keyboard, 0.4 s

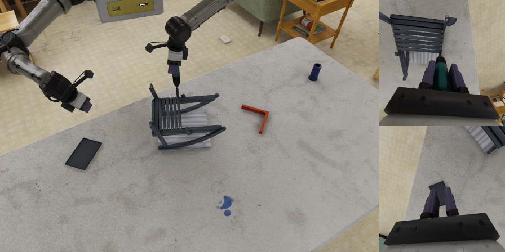R -413 806 773, 20 92 34, 86 0 -51, 16. L -81 764 941, -17 99 1, 1 -1 100, 30. Base. Camera 1064, -2 77 64, 100 2 0

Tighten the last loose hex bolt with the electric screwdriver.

L> x30
